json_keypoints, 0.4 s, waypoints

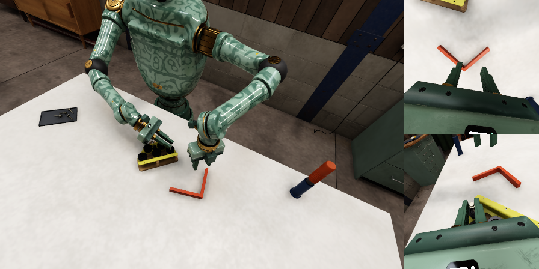R 444 263 76, -11 90 -42, 99 10 -4, 14. L 497 435 132, 0 0 -100, -76 65 0, 43. Base. Camera 852 522 711, -63 -19 -75, -44 89 14
{"right": {"points": [457.4, 154.8, 126.9, 427.6, 261.0, 76.7, 461.0, 264.4, 75.3]}, "left": {"points": [496.4, 435.1, 252.5, 472.6, 455.5, 132.4, 520.4, 414.6, 132.5]}, "base": [0.0, 0.0, 0.000]}

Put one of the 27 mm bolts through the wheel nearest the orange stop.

{"right": {"points": [459.9, 155.2, 126.0, 436.8, 261.7, 74.9, 456.7, 263.8, 74.1]}, "left": {"points": [496.3, 435.1, 252.6, 472.7, 455.4, 132.5, 520.5, 414.4, 132.7]}, "base": [0.0, -0.1, 0.000]}
